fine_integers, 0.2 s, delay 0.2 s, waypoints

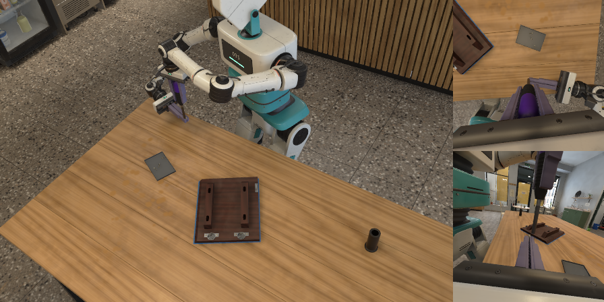R 376 -132 139, -9 99 -14, 100 9 0, 2. L 384 -118 276, 0 0 -100, 37 -93 0, 31. Base. Camera 974 1223 1479, -34 -59 -74, -80 59 -10
37551,-13195,13883,-12413,-13530,-10797,170,38377,-11796,27589,30838,5962,-34,3137,0,0,0

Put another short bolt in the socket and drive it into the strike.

37539,-13188,13893,-12411,-13535,-10800,83,38208,-11942,27589,30801,5951,-43,2359,6,5,11
